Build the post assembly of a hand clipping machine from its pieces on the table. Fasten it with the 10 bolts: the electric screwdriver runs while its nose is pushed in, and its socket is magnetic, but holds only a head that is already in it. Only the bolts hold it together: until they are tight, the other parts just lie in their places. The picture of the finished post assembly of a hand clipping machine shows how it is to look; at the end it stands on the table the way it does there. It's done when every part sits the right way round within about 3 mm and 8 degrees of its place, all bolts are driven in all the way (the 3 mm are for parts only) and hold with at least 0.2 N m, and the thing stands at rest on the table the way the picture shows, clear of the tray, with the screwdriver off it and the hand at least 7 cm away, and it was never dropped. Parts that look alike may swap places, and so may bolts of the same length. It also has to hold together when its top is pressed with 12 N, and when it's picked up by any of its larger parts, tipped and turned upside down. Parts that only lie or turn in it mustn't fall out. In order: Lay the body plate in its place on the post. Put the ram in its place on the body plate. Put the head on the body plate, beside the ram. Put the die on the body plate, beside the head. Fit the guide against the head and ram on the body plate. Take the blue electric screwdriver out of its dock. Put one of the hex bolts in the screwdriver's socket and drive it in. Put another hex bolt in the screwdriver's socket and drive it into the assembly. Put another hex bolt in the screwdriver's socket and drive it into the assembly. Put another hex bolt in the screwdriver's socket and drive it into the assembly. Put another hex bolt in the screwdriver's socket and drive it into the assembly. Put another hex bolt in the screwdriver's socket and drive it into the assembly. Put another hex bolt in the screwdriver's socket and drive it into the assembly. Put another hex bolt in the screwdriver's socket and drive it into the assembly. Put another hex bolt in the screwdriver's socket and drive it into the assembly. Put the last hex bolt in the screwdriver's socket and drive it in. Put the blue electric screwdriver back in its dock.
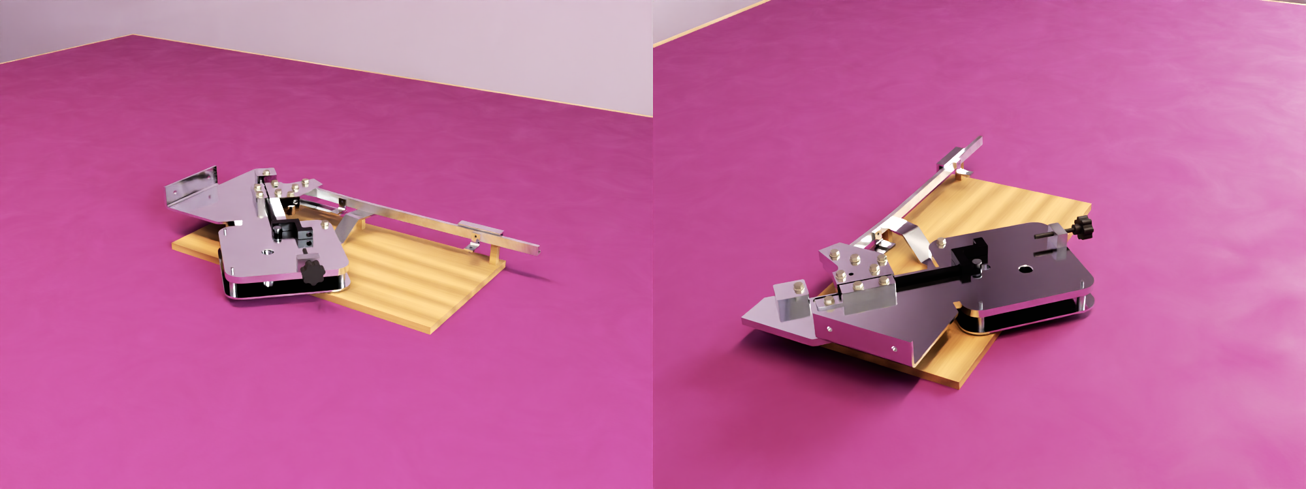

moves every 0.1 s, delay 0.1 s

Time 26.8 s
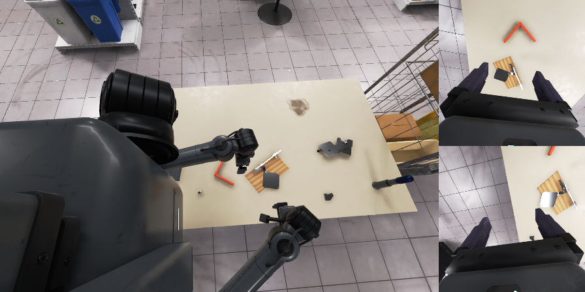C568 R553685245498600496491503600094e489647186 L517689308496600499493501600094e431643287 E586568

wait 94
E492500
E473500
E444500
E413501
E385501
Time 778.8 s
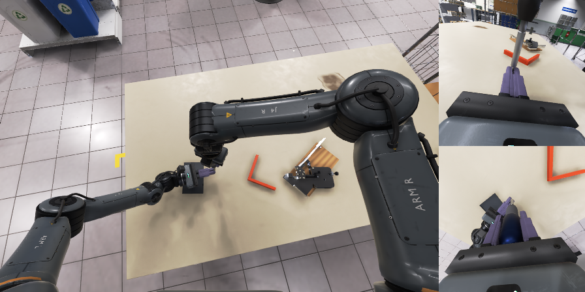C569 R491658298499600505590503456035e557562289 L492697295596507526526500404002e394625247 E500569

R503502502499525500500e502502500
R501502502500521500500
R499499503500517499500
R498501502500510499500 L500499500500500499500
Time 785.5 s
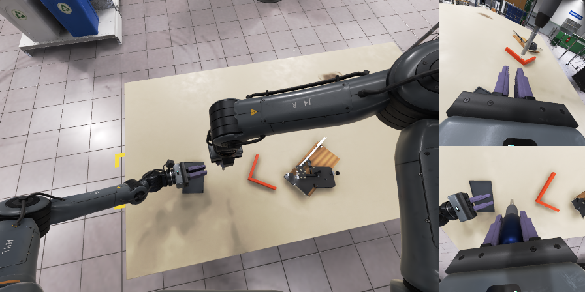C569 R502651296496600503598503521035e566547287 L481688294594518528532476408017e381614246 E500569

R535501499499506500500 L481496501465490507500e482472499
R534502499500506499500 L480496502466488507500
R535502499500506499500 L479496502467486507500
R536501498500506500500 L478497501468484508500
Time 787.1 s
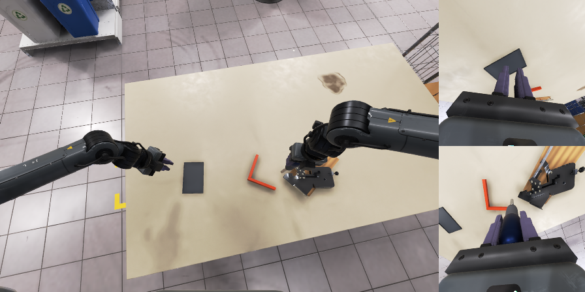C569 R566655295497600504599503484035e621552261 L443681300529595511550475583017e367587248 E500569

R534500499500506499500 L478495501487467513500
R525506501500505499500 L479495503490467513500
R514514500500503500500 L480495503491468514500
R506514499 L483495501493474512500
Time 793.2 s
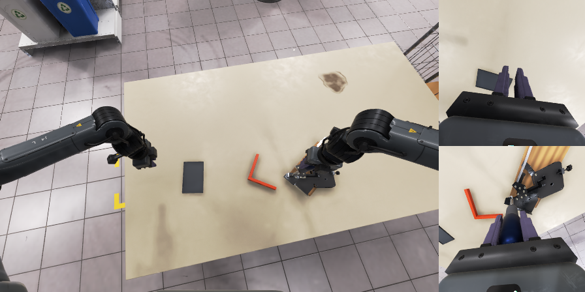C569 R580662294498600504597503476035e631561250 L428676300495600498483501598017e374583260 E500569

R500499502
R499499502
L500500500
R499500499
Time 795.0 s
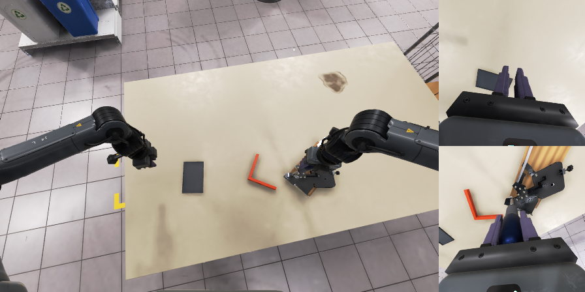C569 R579663294498600504597503476035e630561251 L428676299495600498483501598017e374583260 E500569

R500500500
hold
hold
hold
Re503509496
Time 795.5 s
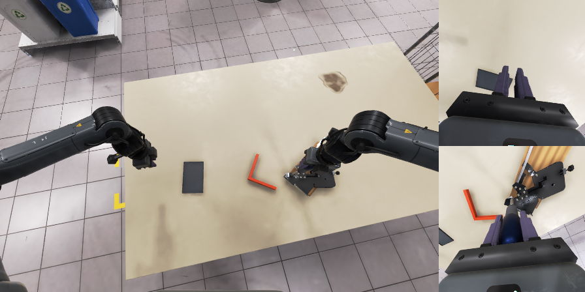C569 R579664294498600504597503476035e630561251 L428676299495600498483501598017e374583260 E500569

R500501500
R500502500
R501502500
hold
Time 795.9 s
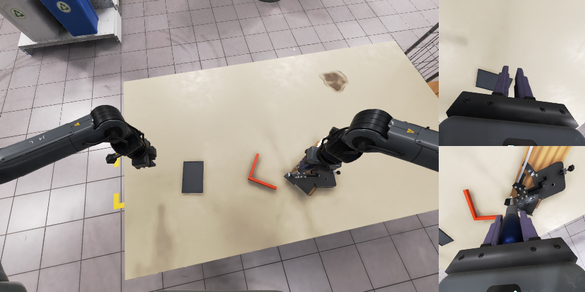C569 R579663294498600504597503476035e631563250 L428674300495600498482501598017e374582260 E500569

R500503499
R500504499
hold
hold
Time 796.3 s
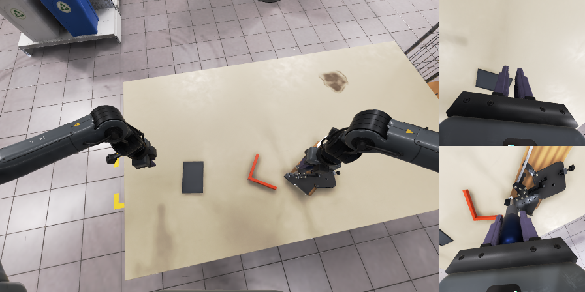C569 R580663294498600504597503476035e631563250 L428674300495600498483501598017e374582260 E500569

R500503499
R500504499
hold
hold
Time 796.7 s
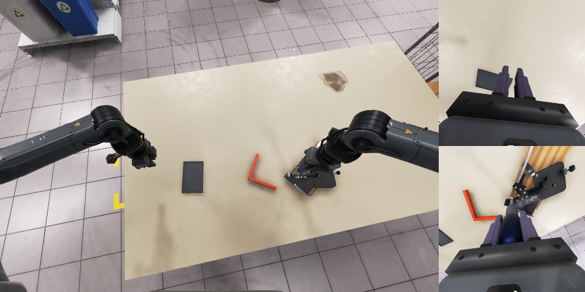C569 R579664294498600504597503476035e631563250 L428674300495600498483501598017e374582260 E500569

R500503499
R500504499
hold
hold
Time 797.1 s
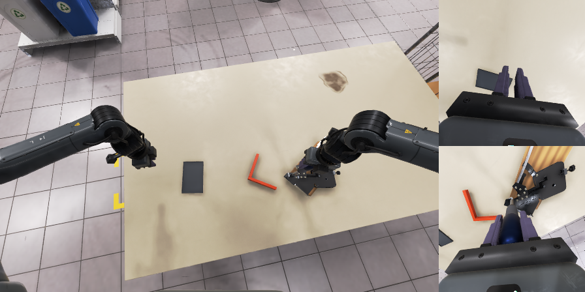C569 R579664294498600504597503476035e631563250 L428674300495600498483501598017e374582260 E500569

hold
hold
hold
R500504499
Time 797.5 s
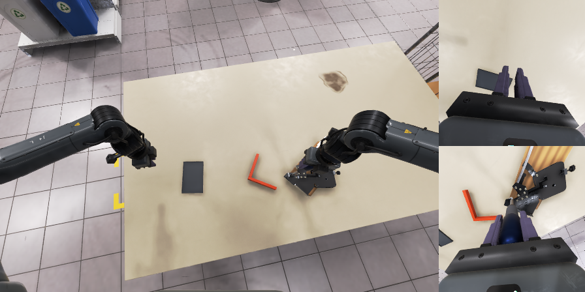C569 R579664294498600504597503476035e631563250 L428674300495600498483501598017e374582260 E500569

hold
hold
hold
R500504499
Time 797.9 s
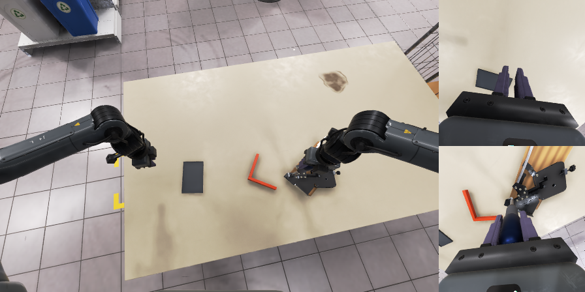C569 R579664294498600504597503476035e631563250 L428674300495600498483501598017e374582260 E500569

hold
hold
R500504499
hold
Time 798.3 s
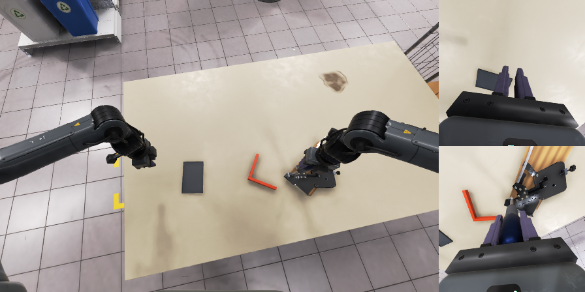C569 R579664294498600504597503476035e631563250 L428674300495600498483501598017e374582260 E500569

hold
hold
hold
hold
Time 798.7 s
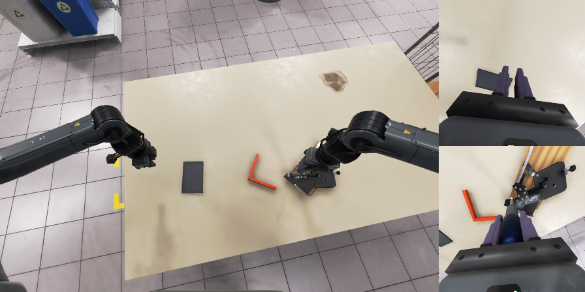C569 R579664294498600504597503476035e631563250 L428674300495600498483501598017e374582260 E500569

hold
R500504499
hold
hold
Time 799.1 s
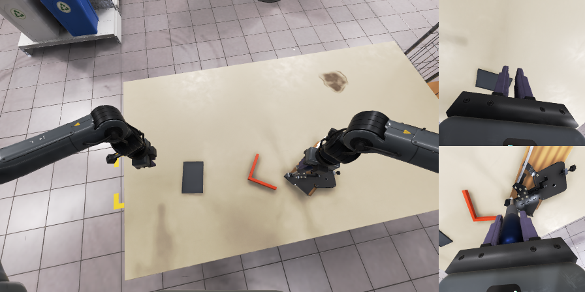C569 R579664294498600504597503476035e630563250 L428674300495600498483501598017e374582260 E500569

hold
hold
R500504499
hold
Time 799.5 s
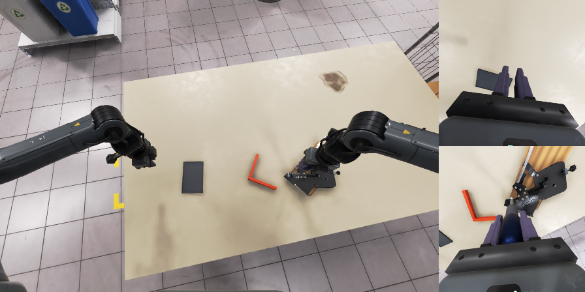C569 R579664294498600504597503476035e630563250 L428674300495600498483501598017e374582260 E500569

hold
hold
R500504499
hold
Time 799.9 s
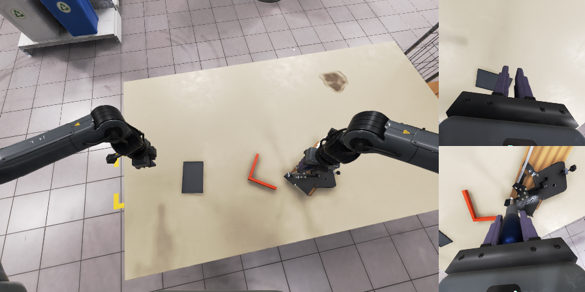C569 R579665294498600504597503476035e630563250 L428674300495600498483501598017e374582260 E500569

hold
hold
hold
hold
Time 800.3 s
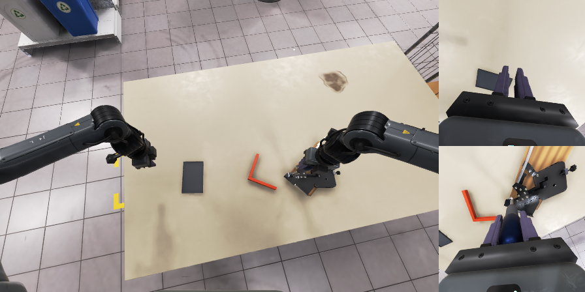C569 R579665294498600504597503476035e630564251 L428674300495600498483501598017e374582260 E500569

hold
hold
hold
R500504499
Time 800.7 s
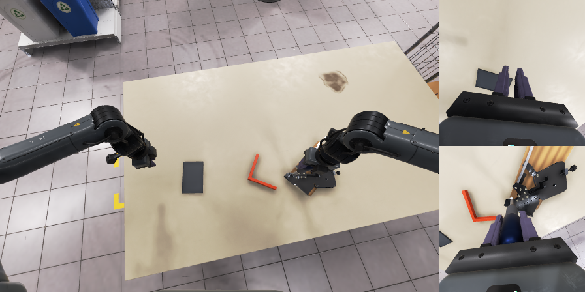C569 R579665294498600504597503476035e630564251 L428674300495600498483501598017e374582260 E500569

hold
hold
hold
hold
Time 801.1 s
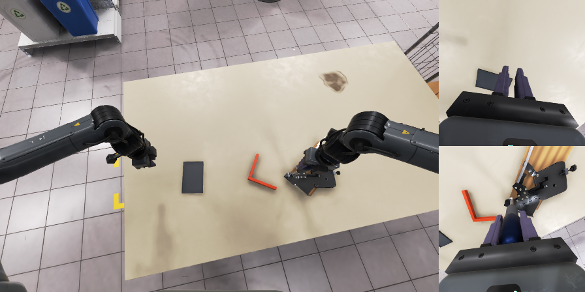C569 R579665294498600504597503476035e630564251 L428674300495600498483501598017e374582260 E500569

hold
hold
hold
hold
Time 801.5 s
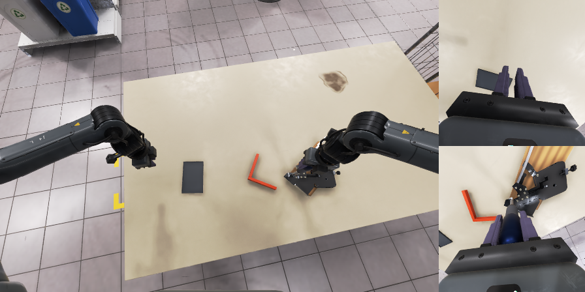C569 R579665294498600504597503476035e630564251 L428674300495600498483501598017e374582260 E500569

hold
hold
hold
hold
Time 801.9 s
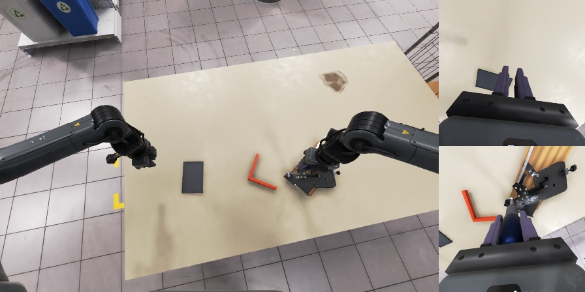C569 R579665294498600504597503476035e630564251 L428674300495600498483501598017e374582260 E500569

hold
hold
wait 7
R500501499
R500496499
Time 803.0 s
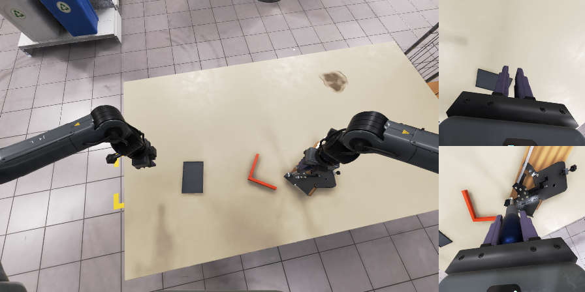C569 R580665294498600504597503476035e630564251 L428674300495600498483501598017e374582260 E500569

R500491499
R501484499
R500476501500503500500
R497471503500509500500
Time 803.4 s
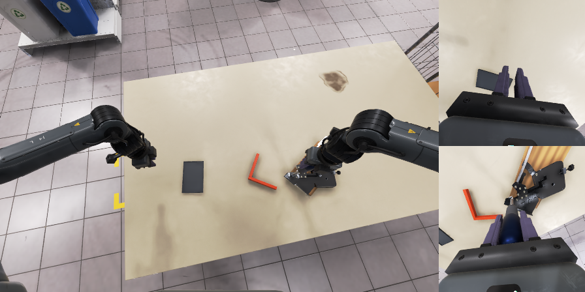C569 R580661294498600504597503476035e631562249 L428674299495600498483501598017e374582260 E500569

R493474504500517500500
R491484505500526501500
R489493506500531501500e494496510
R488496505499533500500 Le499500499
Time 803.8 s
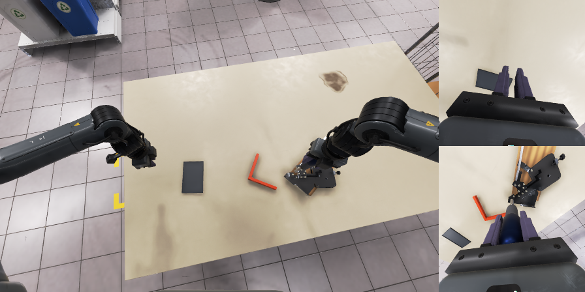C569 R578651295498600505588504452035e631559249 L428674300495600498483501598017e374582260 E500569

R488496506500533500500e492497511
R489496505500533500500
R489493507500533500500e491492511
R488496507500533500500e490490512
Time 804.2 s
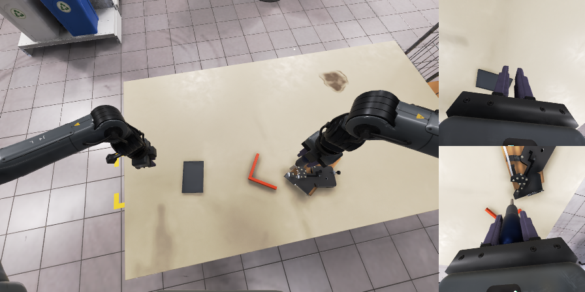C569 R574650297500600505554504416035e628558254 L428674299495600498483501598017e374582260 E500569

R488495507500533500500
R488494507500533501500e492496510
R490495505500529501500e492492508
R493496504500521500500
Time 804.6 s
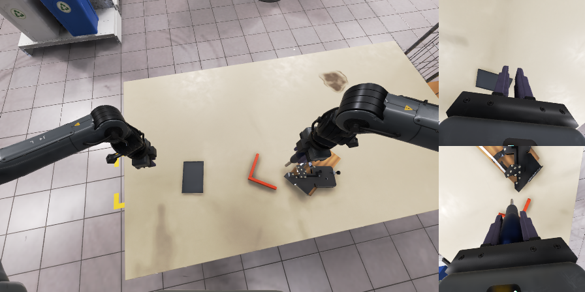C569 R569649300502600504506504400035e624557259 L428675299495600498483501598017e374583260 E500569

R496498502500513500500e495495504
hold
hold
hold
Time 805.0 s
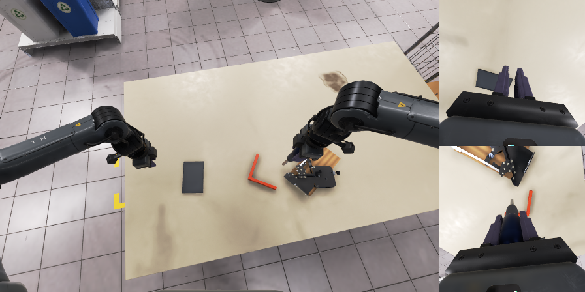C569 R567648300503600504484504401035e621554261 L428675300495600498483501598017e374583260 E500569

hold
hold
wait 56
B502499499
B507496497
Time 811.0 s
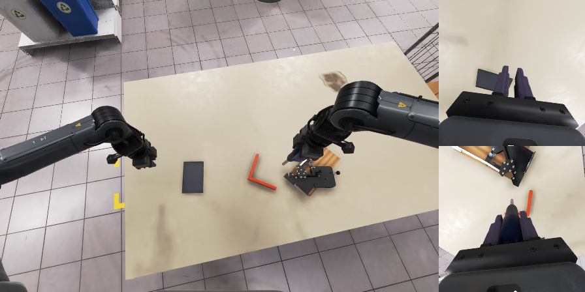C569 R567648300503600504485504401035e621554261 L428675299495600498483501598017e374583260 E500569

B514492495
B522487492
B530482489
R501498502 B537478486
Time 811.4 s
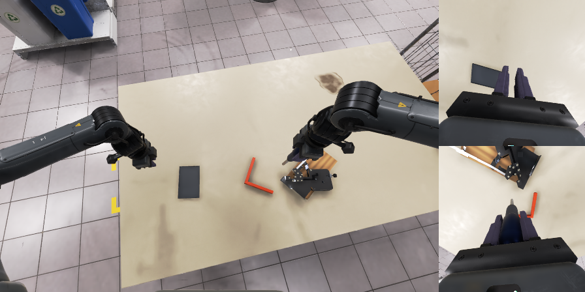C569 R567648300503600504485504401035e620554260 L427675299495600498483501598017e373583258 E500569

R501498502 B543474483
B548471481
B552468480
B555466479
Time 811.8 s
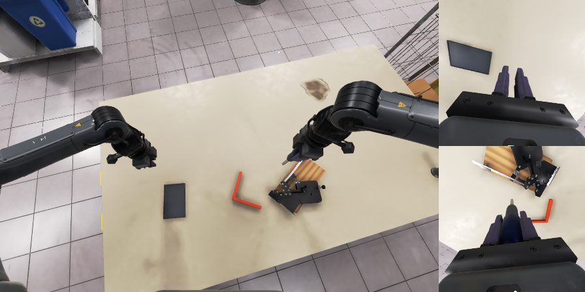C569 R567648300503600504485504401035e619554259 L428675299495600498483501598017e372583256 E500569

B557465478
B558465478
B558465478
B557465478
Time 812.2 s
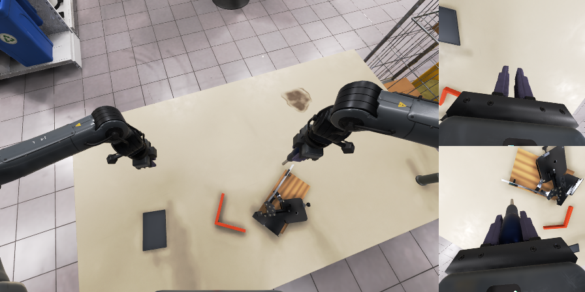C569 R567648300502600504485504401035e619554259 L428675299495600498483501598017e372583255 E500569

B554466479
B551468480
B547471481
B542475484
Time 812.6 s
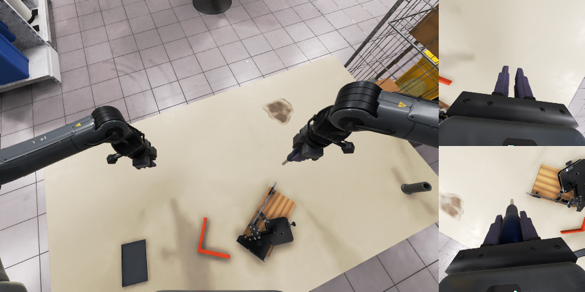C569 R567648300503600504485504401035e619554259 L428675300495600498483501598017e372583256 E500569

B536479486
B529483489
B522487491
B515491494
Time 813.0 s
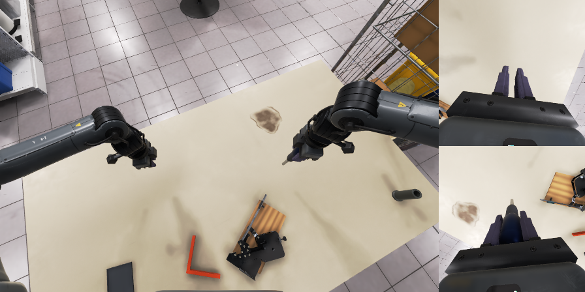C569 R567648301503600504485504401035e620554260 L428675300495600498483501598017e373583258 E500569

hold
hold
hold
hold
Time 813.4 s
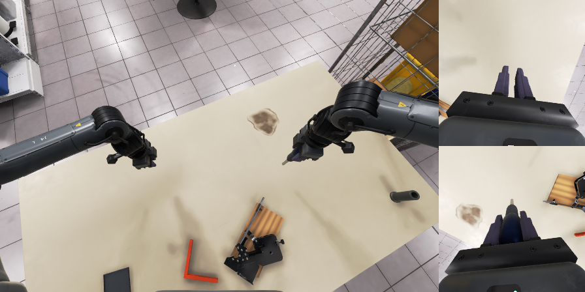C569 R567648300502600503485504401035e622554261 L428675299495600498483501598017e374583260 E500569

hold
hold
hold
hold
